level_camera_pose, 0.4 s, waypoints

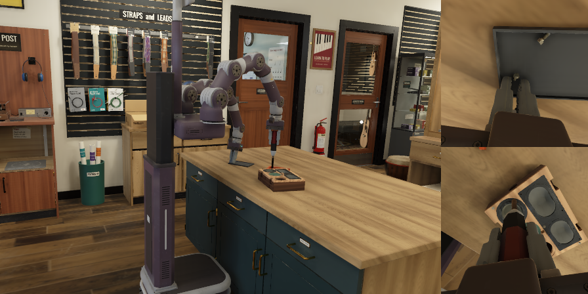R 307 339 1920, -1 100 0, 98 0 -20, 32. L 95 535 2272, -17 97 -19, 76 0 -65, 10. Base. Camera 554, 1 19 98, 100 -3 0
R577585730499600500598500480032 L524634818483597481576500435010 B500500500

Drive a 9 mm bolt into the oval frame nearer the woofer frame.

R577585730500600500598500480000 L524634818483597480576500435013 B500500499
